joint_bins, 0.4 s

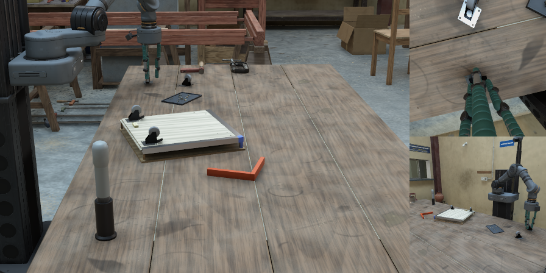R joints -25 -41 51 85 -14 52 23, 378 461 45, 0 0 -100, 49 -87 0, 37. Torso joints 710. Base. Camera 577 -2079 649, 1 94 -33, 100 -1 -1

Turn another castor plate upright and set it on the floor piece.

123 136 103 121 117 167 113 58 128 128 128 128
